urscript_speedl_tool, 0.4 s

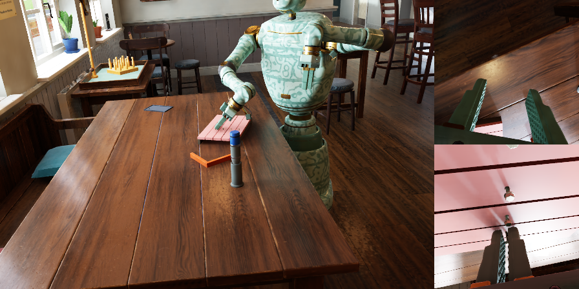R -37 631 1701, -64 76 7, -11 0 -99, 6. L 332 412 1510, -14 98 -16, -50 -21 -84, 47. Base. Camera 683, -2 39 92, 100 6 0

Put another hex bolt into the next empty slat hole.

speedl(in_tool([0.001, 0.000, 0.001, 0.00, 0.00, 0.00]), a=5) # right
rq_move(218) # right
speedl(in_tool([0.000, 0.000, 0.000, 0.00, 0.00, 0.00]), a=5) # left
rq_move(146) # left
set_base([0.000, 0.000, 0.000])
